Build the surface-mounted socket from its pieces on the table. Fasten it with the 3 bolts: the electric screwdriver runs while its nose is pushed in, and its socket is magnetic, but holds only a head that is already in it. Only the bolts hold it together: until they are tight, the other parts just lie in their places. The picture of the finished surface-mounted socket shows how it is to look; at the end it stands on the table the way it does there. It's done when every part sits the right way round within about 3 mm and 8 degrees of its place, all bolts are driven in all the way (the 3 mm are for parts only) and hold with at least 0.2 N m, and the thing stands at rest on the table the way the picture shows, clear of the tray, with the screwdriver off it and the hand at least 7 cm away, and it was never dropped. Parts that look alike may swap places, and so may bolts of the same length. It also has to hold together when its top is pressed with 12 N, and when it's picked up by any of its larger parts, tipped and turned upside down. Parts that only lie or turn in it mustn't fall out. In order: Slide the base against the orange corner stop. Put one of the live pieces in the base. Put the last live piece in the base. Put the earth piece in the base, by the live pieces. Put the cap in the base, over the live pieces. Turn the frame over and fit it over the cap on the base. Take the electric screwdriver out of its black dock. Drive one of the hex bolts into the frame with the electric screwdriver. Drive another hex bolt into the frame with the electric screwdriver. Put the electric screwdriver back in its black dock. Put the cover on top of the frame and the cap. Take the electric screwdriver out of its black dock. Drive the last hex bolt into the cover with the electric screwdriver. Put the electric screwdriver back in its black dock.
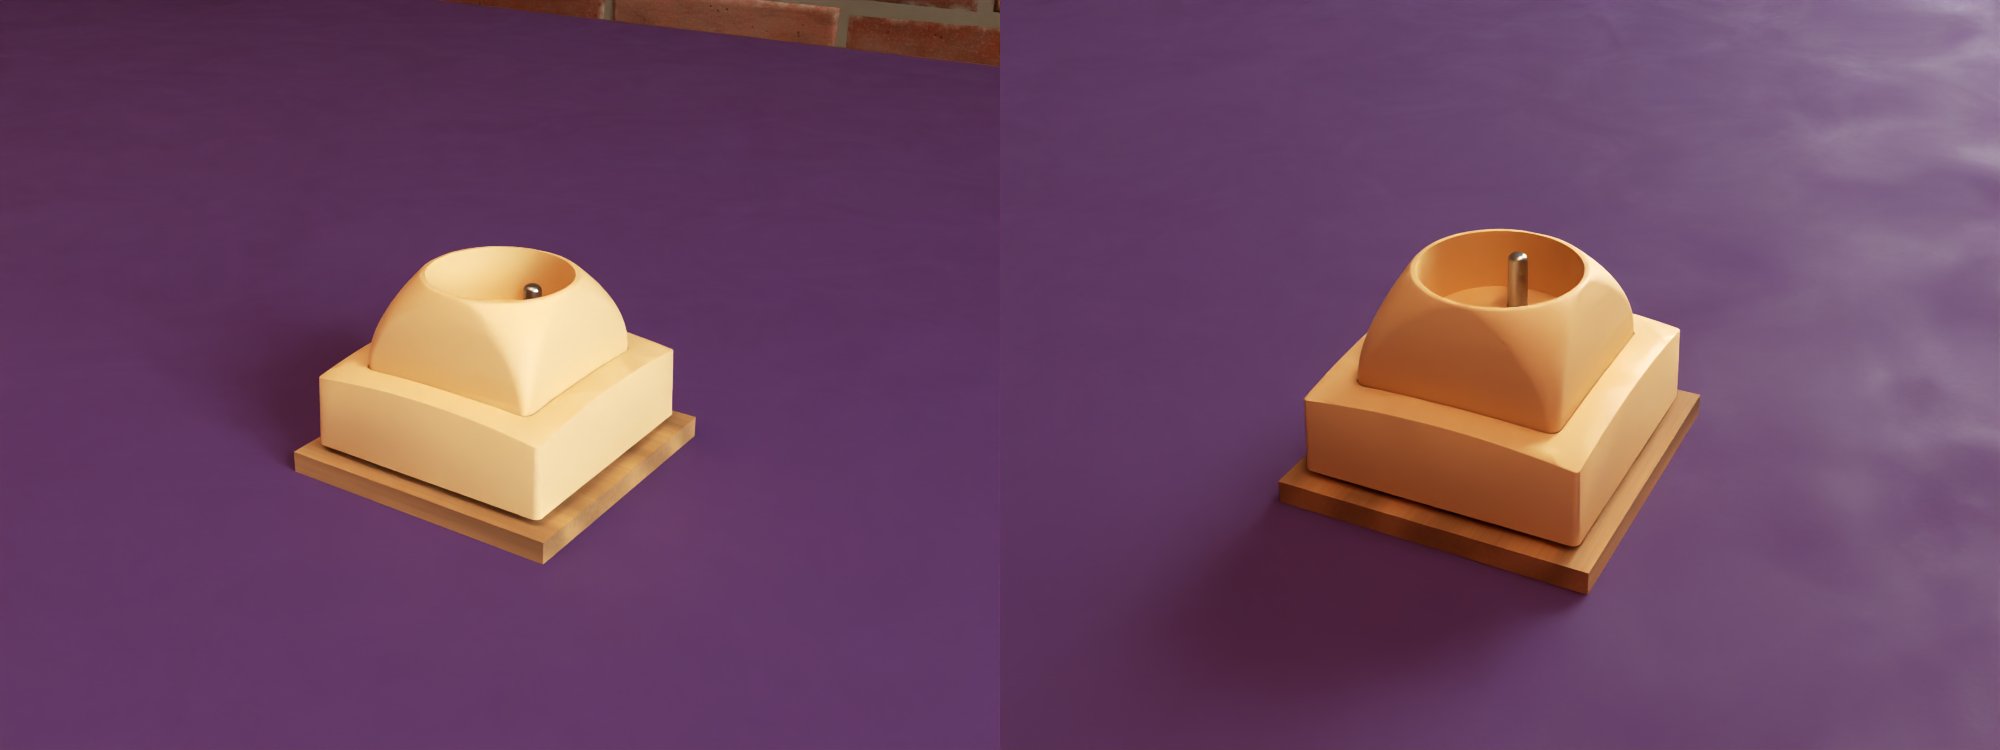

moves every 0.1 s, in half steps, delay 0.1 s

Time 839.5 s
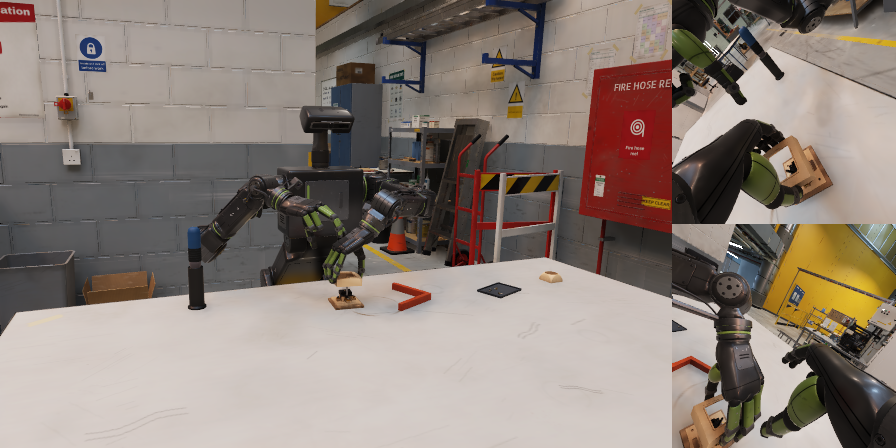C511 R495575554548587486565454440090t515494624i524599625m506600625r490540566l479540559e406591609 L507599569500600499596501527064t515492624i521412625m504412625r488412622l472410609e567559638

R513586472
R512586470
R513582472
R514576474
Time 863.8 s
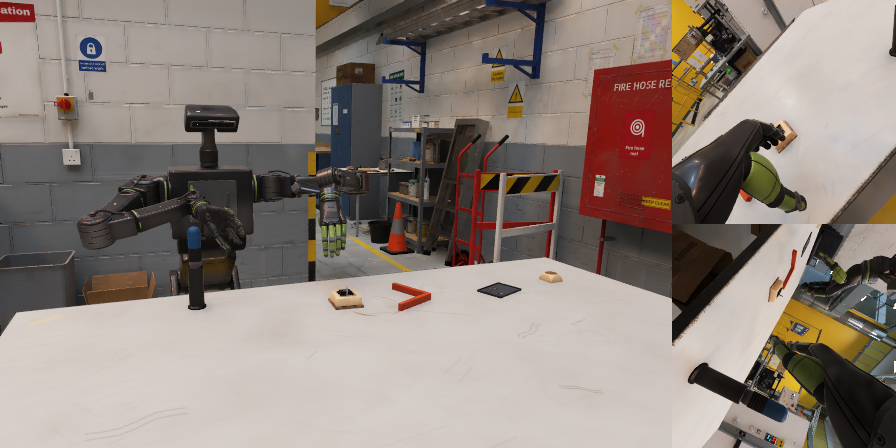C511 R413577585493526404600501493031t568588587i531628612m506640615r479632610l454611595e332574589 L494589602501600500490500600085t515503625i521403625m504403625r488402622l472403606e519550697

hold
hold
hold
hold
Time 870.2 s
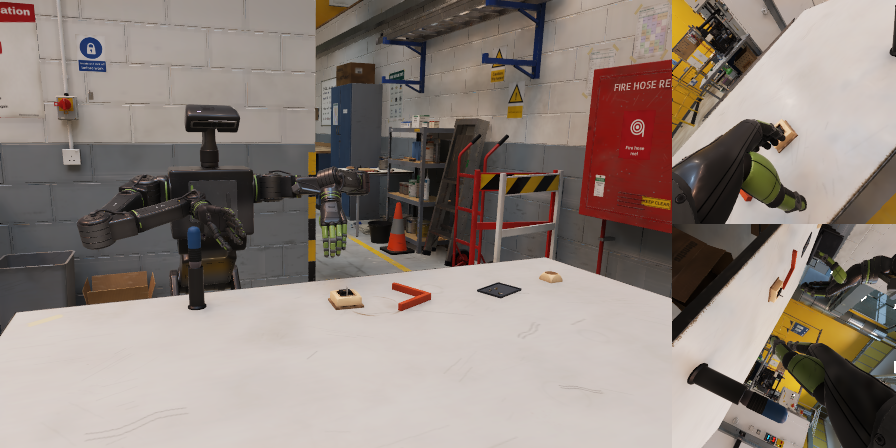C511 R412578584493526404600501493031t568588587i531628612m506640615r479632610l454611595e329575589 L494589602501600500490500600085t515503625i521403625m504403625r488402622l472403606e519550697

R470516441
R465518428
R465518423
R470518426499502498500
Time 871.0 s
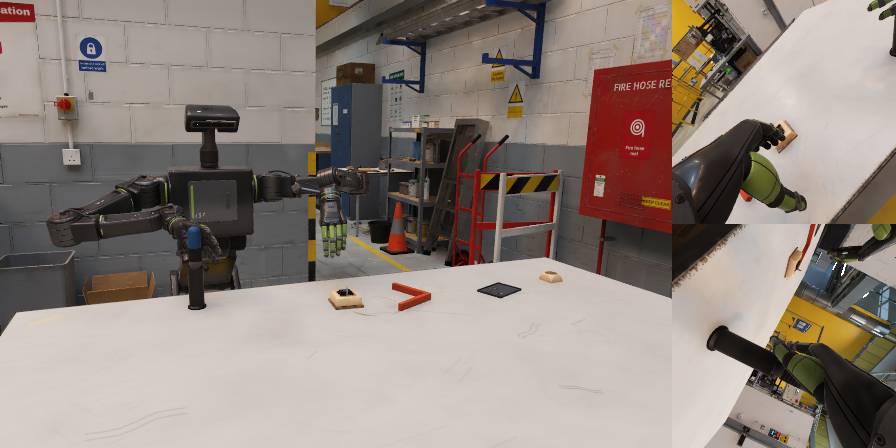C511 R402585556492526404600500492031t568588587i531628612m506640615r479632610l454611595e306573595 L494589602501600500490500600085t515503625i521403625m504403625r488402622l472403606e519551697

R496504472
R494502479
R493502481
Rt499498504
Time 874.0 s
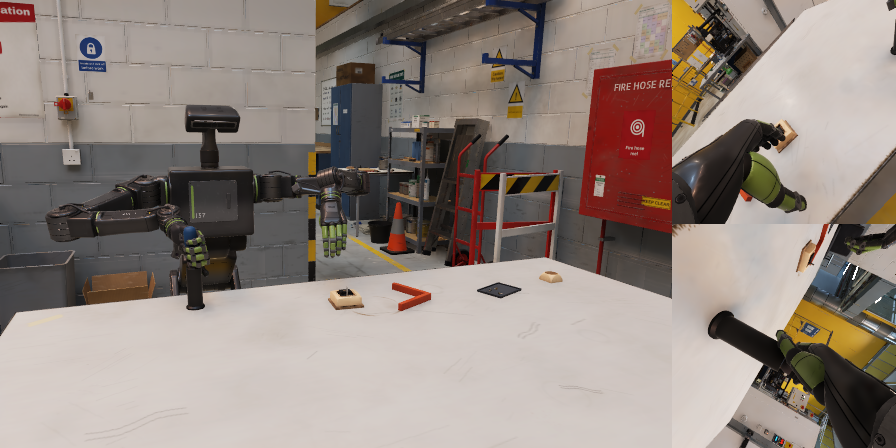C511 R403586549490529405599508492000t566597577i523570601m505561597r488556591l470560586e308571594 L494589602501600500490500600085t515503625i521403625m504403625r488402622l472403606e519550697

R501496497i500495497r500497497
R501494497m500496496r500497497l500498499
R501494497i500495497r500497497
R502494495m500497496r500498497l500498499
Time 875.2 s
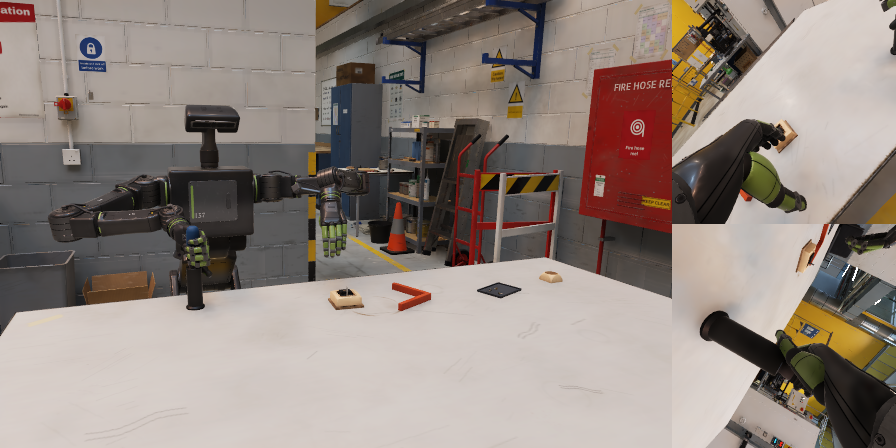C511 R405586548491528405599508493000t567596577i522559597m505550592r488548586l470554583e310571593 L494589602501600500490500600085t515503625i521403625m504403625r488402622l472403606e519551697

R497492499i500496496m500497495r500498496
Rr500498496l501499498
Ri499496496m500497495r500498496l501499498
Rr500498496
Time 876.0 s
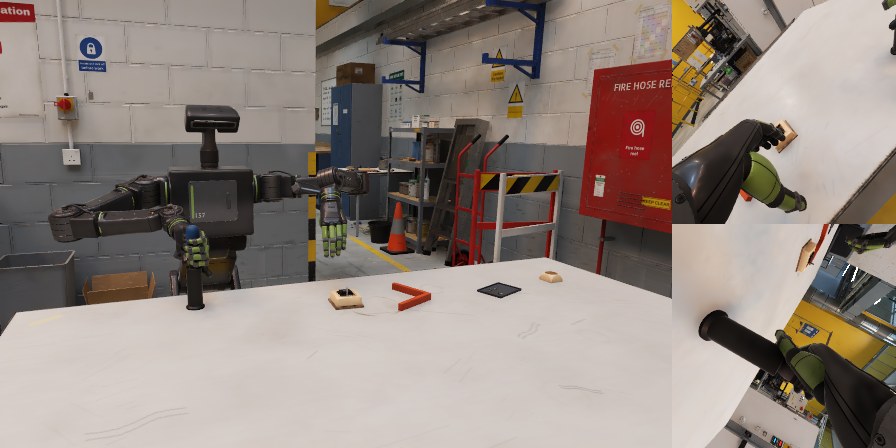C511 R405586547491528404599508493000t567596577i522555596m505546590r489543584l471552581e311571593 L494588602501600500490500600085t515503625i521403625m504403625r488402622l472403606e519550697

Rm500498495l500499498
R497492499i501496496m500498495r500498496
R497486499m500498494l500499498
R496478500i501496496r500498496l500499498
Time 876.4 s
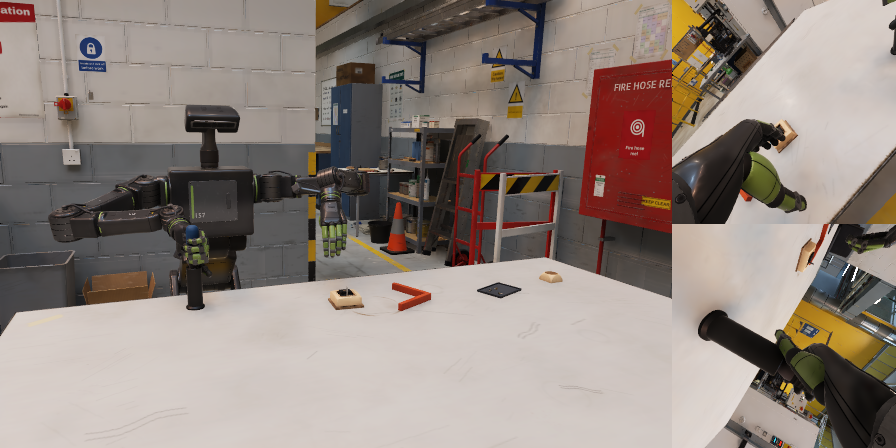C511 R405585547491528405599508493000t568596577i521553595m505545589r489542583l471550580e311571593 L494589602501600500490500600085t515503625i521403625m504403625r488402622l472403606e519551697

R496470500i500496495m500498494r500499496l500499498
R497466503i500497496m500498495r500499496
R497456503i500497496m500498495r500499496l500499498
R500450504t497501500i500497496m500498495
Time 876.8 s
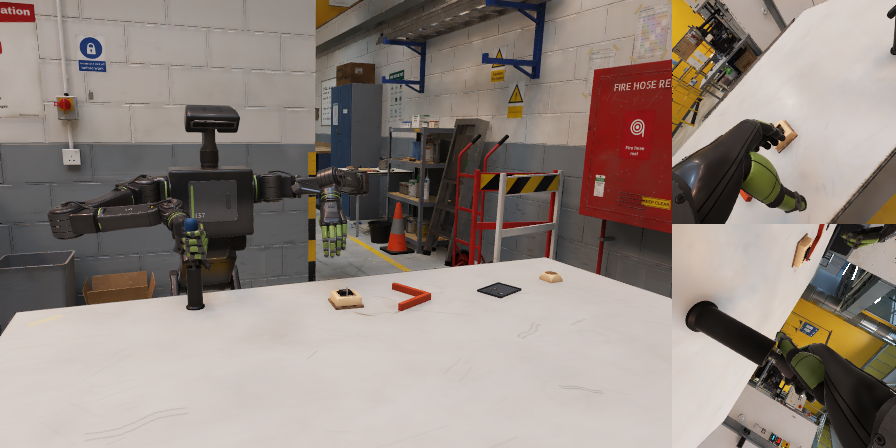C511 R405579547490527404599508492000t564596579i522549591m505542585r489540580l471549579e311567592 L494588602501600500490500600085t515503625i521403625m504403625r488402622l472403606e519550697

R501440504i500497496m500498495r500499496l500499498
R501430504i500497496m500498495r500499496e506456493
R500426506t501499500i500497496r500499496l500499498
R500426504t503499501i500497496m500498495r500499496
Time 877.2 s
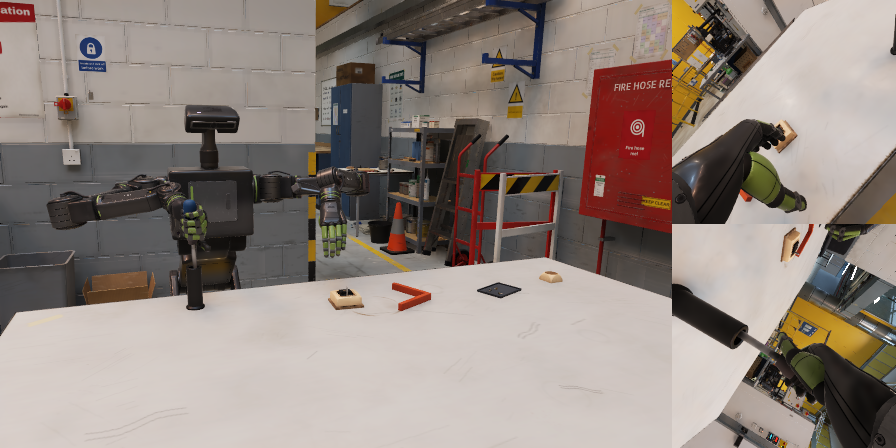C511 R405565547490527404599508492000t562597579i521547590m505540583r489538578l471548578e312559591 L494589602501600500490500600085t515503625i521403625m504403625r488402622l472403606e519551697

R499428503i500497496r500499496l500499498
R499440503i500497495m500499495r500499496
R498456501m500499495r500499496l500499498
R498474501i500497495m500499495r500499496
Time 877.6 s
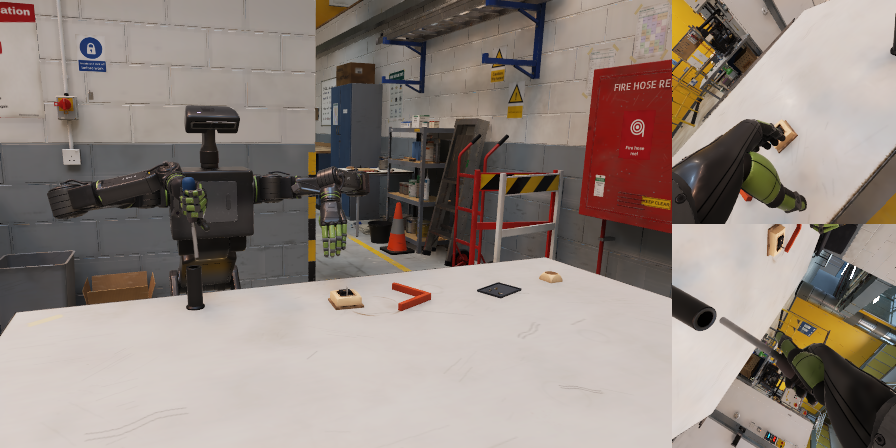C511 R405553547490528404599508492000t567595579i521544588m505538581r489536576l471547578e313553590 L494588602501600500490500599085t515503625i521403625m504403625r488402622l472403606e519551697

R496488501502500499500m500499495r500499496l500499498
Rm500499495r500499495
Ri500498495m500499495l500499498
Ri500498495m500499495
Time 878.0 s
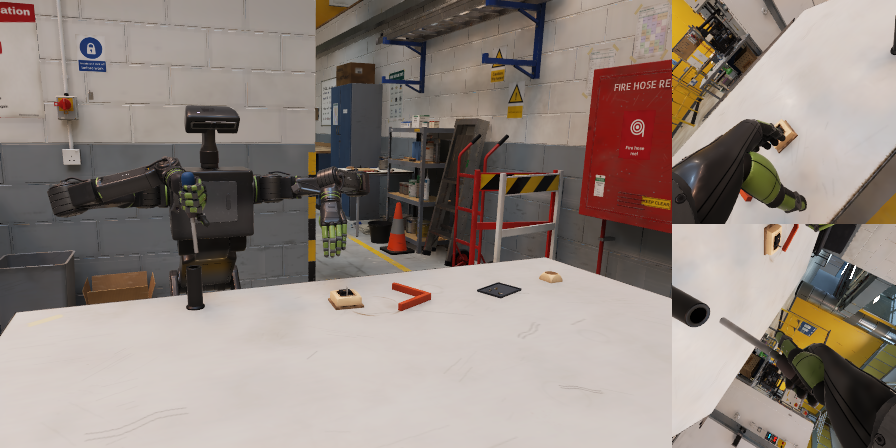C511 R405552547490528405599508492000t567596579i521543587m505536579r489534575l471546577e313553590 L494589602501600500490500600085t515503625i521403625m504403625r488402622l472403606e519551697

Ri500498495m500499494r499500495l500499498
Ri500498495
Ri500498495r500500495l500499498
Ri500498495m500499494r500500495
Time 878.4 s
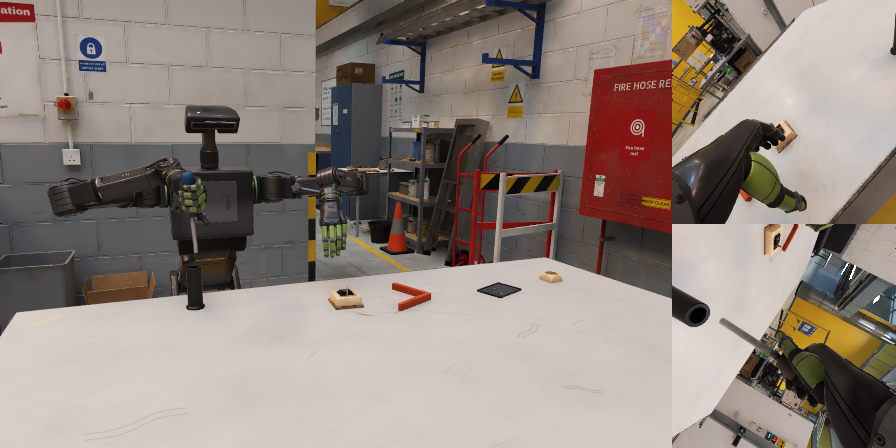C511 R405552547490528404599508492000t566596579i521542586m506535578r489533573l471545576e313553590 L494589602501600500490500600085t515503625i521403625m504403625r488402622l472403606e519551697

hold
Ri500498495r500500495l500499498
Ri500498495m500499494
hold
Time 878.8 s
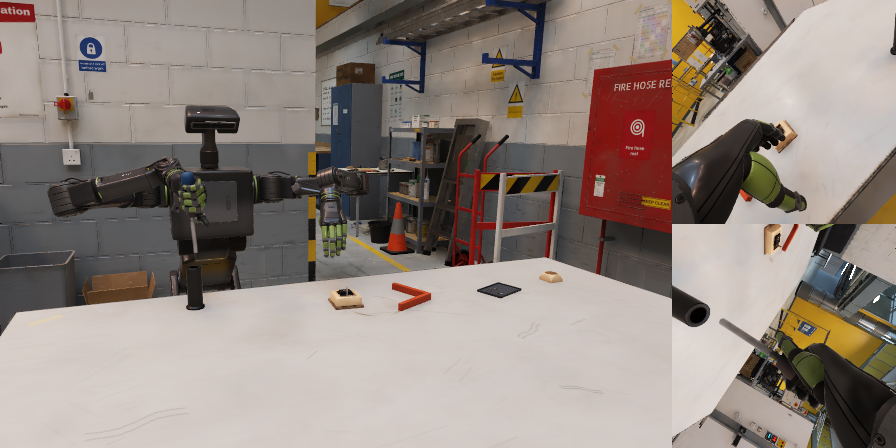C511 R405552547490528405599508492000t566596579i521541585m506534577r490532572l471544576e313553590 L494588602501600500490500600085t515503625i521403625m504403625r488402622l472403606e519551697

Ri500498495r499500495l500499498
Rm500500494
hold
Ri500498495r500500495l500499498
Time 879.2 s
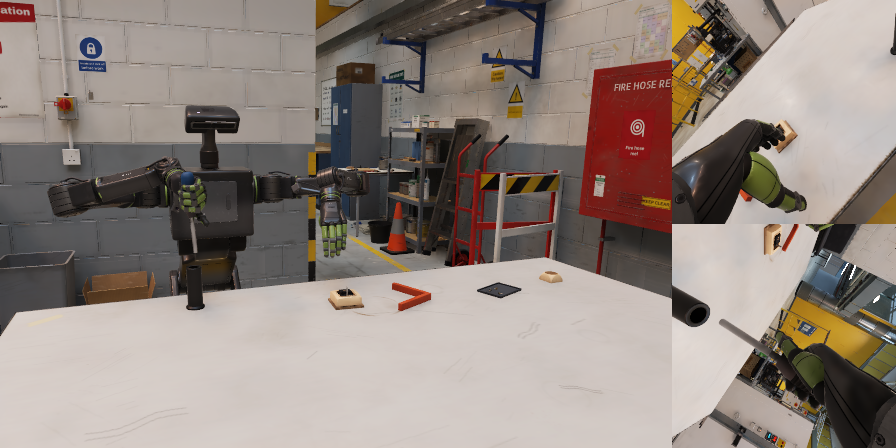C511 R405552547490528405599508492000t566596579i521540585m506533576r489531572l471543575e313553590 L494588602501600500490500600085t515503625i521403625m504403625r488402622l472403606e519551697

Rm500500494
Ri500498495
Ri500498495l500499497
Rr499500495
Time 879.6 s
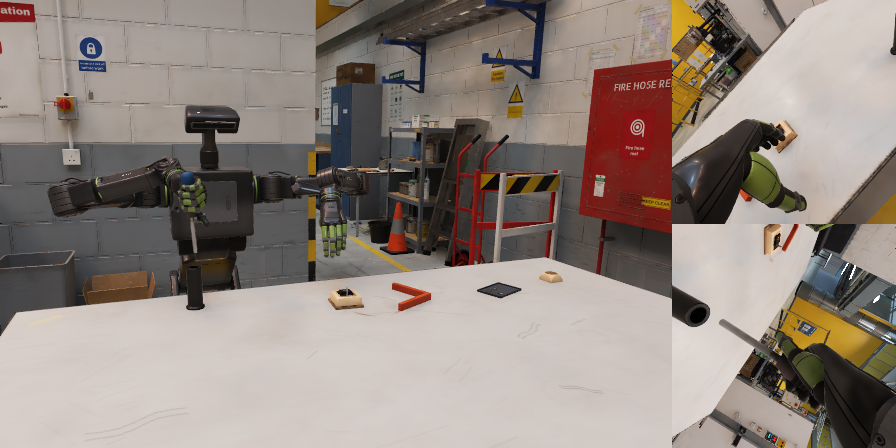C511 R405552547490528404599508492000t566596579i521539584m506533575r489531571l472542575e313553590 L494588602501600500490500600085t515503625i521403625m504403625r488402622l472403606e519551697

Ri500498495m499500494
hold
Ri500498494r500500495
Rm500500494
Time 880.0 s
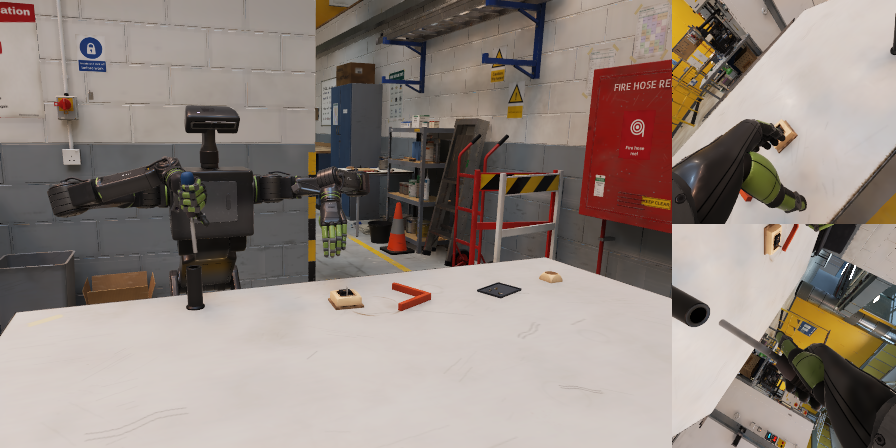C511 R405552547490528404599508492000t566596579i521539584m505532575r489530570l472541575e313553590 L494588602501600500490500600085t515503625i521403625m504403625r488402622l472403606e519551697

Rr500500495
Rm500500494
Rr500501494
Rm500500494
hold
Rm500500494
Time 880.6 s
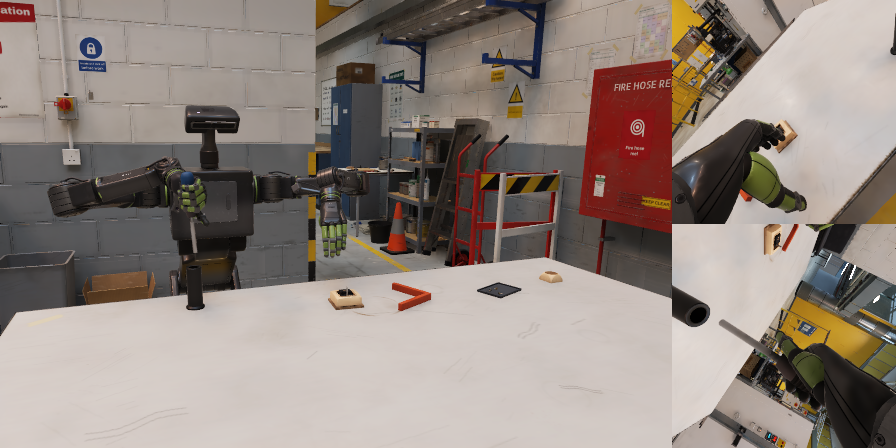C511 R405552547490528404599508492000t566596579i521538584m505531574r490530570l472541575e313553590 L494588602501600500490500600085t515503625i521403625m504403625r488402622l472403606e519551697

hold
Rm500500493
hold
hold
Rr499501494l501499497
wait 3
Rr500501494
hold
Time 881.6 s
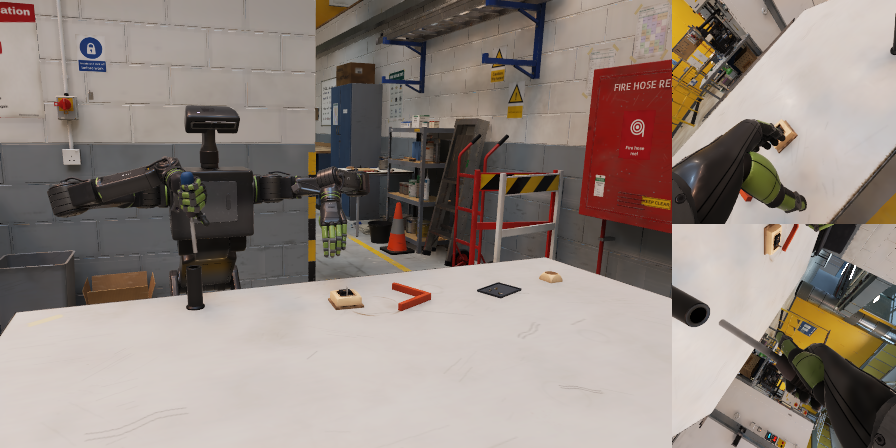C511 R405552547490528404599508492000t566596579i521538583m506531573r490529569l473540574e313553590 L494588602501600500490500600085t515503625i521403625m504403625r488402622l472403606e519551697

hold
Ri500498494
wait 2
R506500504
R517506511
R536516521501500502500
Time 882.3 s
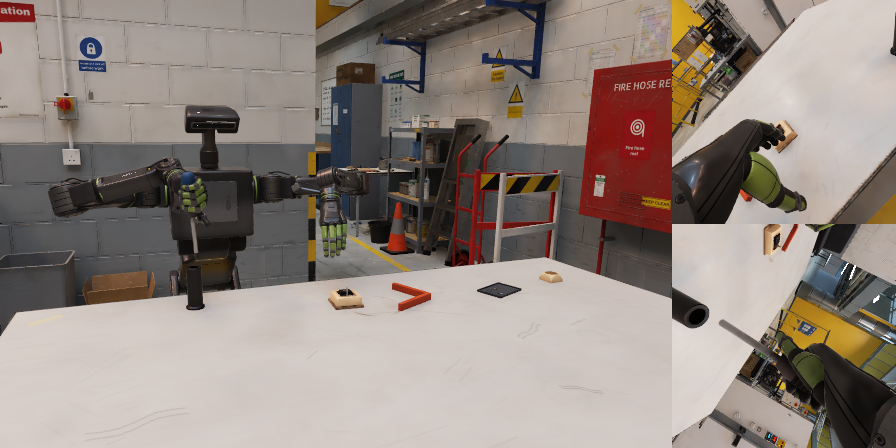C511 R407553548490528404599508492000t566596579i521537583m506531573r490529569l473540574e315553590 L494588602501600500490500600085t515503625i521403625m504403625r488402622l472403606e519551697

R558526530
R573534537499500503500
R580536538499500503500e585508488
R581538540499498503500m500500494
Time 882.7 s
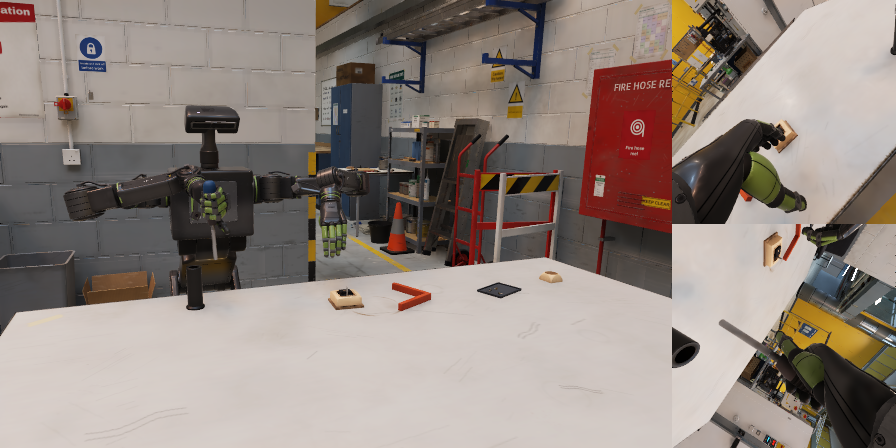C511 R422560555490527404599510492000t566596579i521537583m506531573r490529569l473540574e331555587 L494589602501600500490500599085t515503625i521403625m504403625r488402622l472403606e519551697

R581538540499498503500
R580540543499500503500
R581544545499500503500m500501493r499501494
R579544545
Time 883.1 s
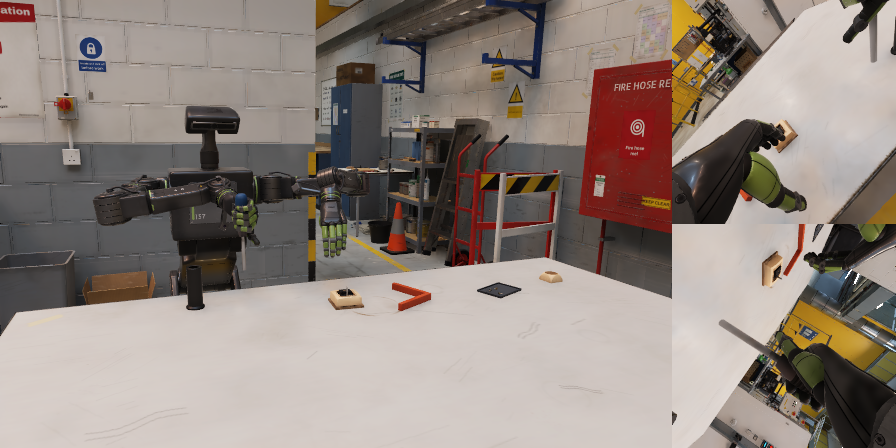C511 R440569563489525404599512492000t566596579i521537583m506530572r490529569l473540574e350559588 L494588602501600500490500600085t515503625i521403625m504403625r488402622l472403606e519551697

R573540541498498501500e580516519
R559530533
R541520523
R521514516501500502500
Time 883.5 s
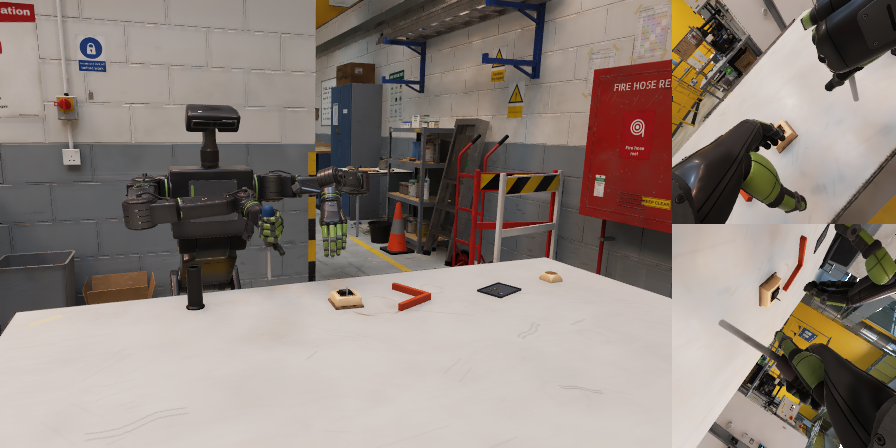C511 R453577570489524403599513492000t566596579i521537583m506530572r489529569l473540574e364562592 L494589602501600500490500600085t515503625i521403625m504403625r488402622l472403606e519550697

hold
R499496503502498499500
hold
hold
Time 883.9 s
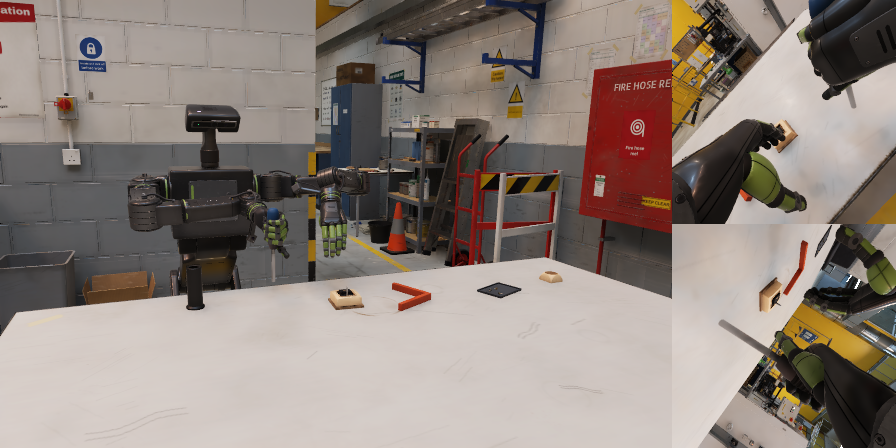C511 R454578571490524403599514493000t566596579i521537583m506530572r489529569l473540574e366563592 L494588602501600500490500600085t515503625i521403625m504403625r488402622l472403606e519550697

hold
B501503500
B502508500
R501498502500500500500 B503514500
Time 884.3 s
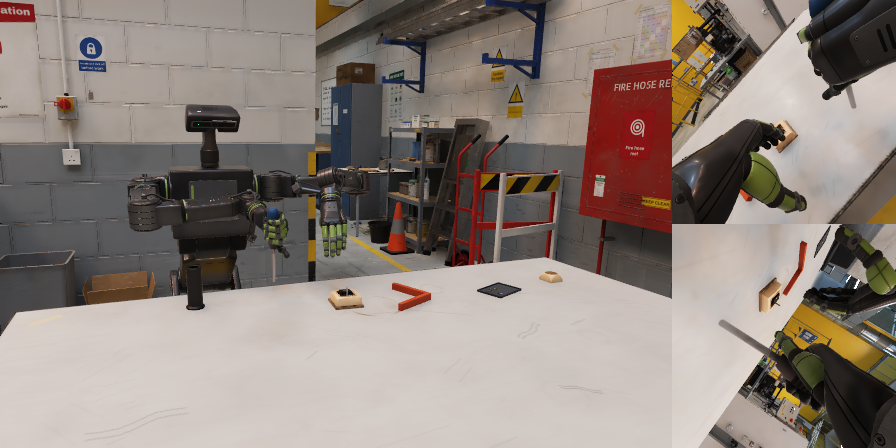C511 R455577571490524403599513493000t566596579i521537583m506530572r489529569l473540574e367563592 L495588602501600500490500600085t515503625i521403625m504403625r488402622l472403606e520550697

B505519500
B506524500
B507530500
B509535499
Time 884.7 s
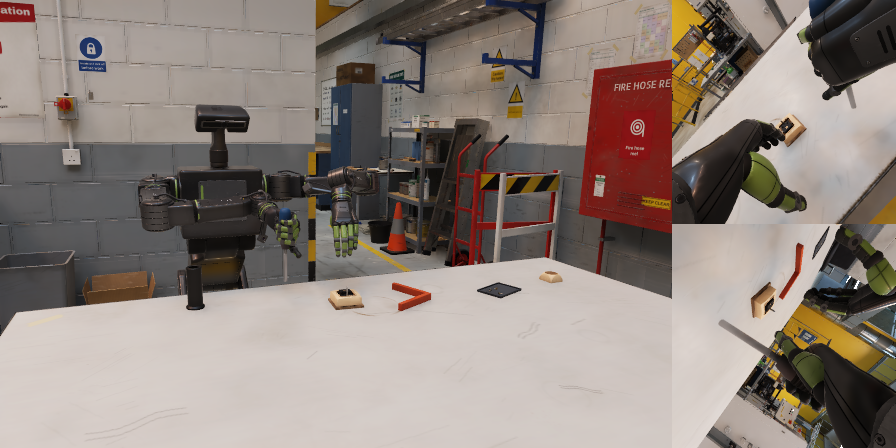C511 R466578572490524403599513493000t566596579i521537583m506530572r489529569l473540574e378563594 L506589603501600500490500599085t515503625i521403625m504403625r488402622l472403606e531550699

B510539499
B511542500
B512547500
B513551500
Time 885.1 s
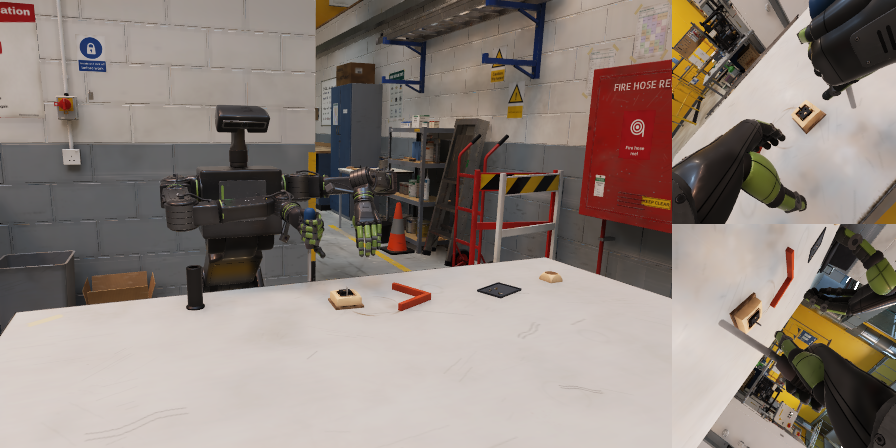C511 R485578574490524403599514493000t566596579i521537583m506530572r489529569l473540574e396563596 L524588605501600500490500600085t515503625i521403625m504403625r488402622l472403606e549550701

B513554499
B514557499
B515559499
B515561500
